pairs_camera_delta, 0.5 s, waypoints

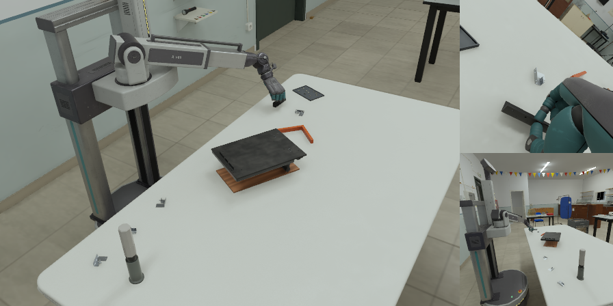R 242 -254 2246, 5 82 57, 66 41 -64, 0, tips 17 40 103, 20 53 102, 6 33 76, -8 29 68, -17 31 61. Base. Camera 1103, -4 -82 -57

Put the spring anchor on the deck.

position x=+0 y=-3 z=-2 rotation rx=+0.0 ry=-0.1 rz=+0.0 thumb thumb_x=+0 thumb_y=+2 thumb_z=-1 index index_x=+0 index_y=-2 index_z=-1 middle middle_x=+0 middle_y=+0 middle_z=+1 ring ring_x=+0 ring_y=+0 ring_z=+0 little little_x=+1 little_y=-1 little_z=+1
